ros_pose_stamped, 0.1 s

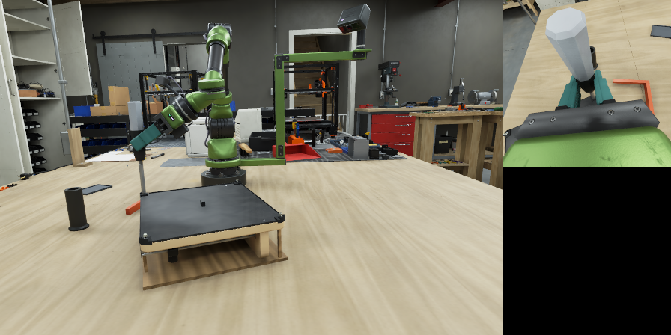R 395 -149 214, 8 -83 -55, -99 -10 0, 28. Camera 1141 149 301, -98 -4 -20, -3 100 -3
pose: {position: {x: 0.3947, y: -0.1488, z: 0.2141}, orientation: {x: 0.653, y: -0.591, z: 0.352, w: 0.317}}
gripper: {position: 0.0283}

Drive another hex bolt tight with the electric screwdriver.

pose: {position: {x: 0.3945, y: -0.1496, z: 0.2108}, orientation: {x: 0.653, y: -0.592, z: 0.352, w: 0.316}}
gripper: {position: 0.0003}
